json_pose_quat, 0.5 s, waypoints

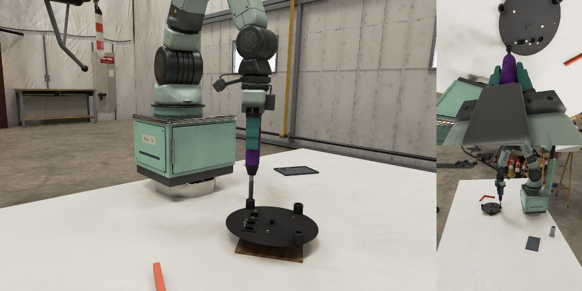R 309 -28 959, 0 0 -100, 61 -80 0, 33. Camera 806 -572 1091, -74 65 -19, 66 75 2
{"arm": {"position": [0.309, -0.028, 0.959], "rotation": [0.002, 0.948, 0.320, 0.000], "gripper": 0.033}}

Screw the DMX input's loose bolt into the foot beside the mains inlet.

{"arm": {"position": [0.308, -0.027, 0.954], "gripper": 0.000}}
